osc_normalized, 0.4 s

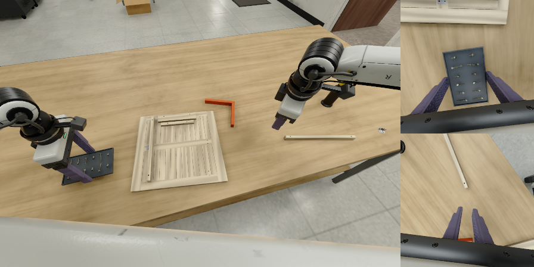R 510 -232 104, 20 -11 -97, -87 44 -23, 25. L 341 381 44, 0 0 -100, -94 -34 0, 96. Base. Head 4 55. Camera 142 5 536, 57 4 -82, 7 -100 0

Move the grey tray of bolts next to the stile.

[0.000, 0.000, 0.000, 0.000, 0.000, 0.000, 0.61, -0.018, -0.023, -0.034, 0.002, -0.004, -0.028, -0.34, 0.000, 0.000, 0.000, 0.000, 0.000]
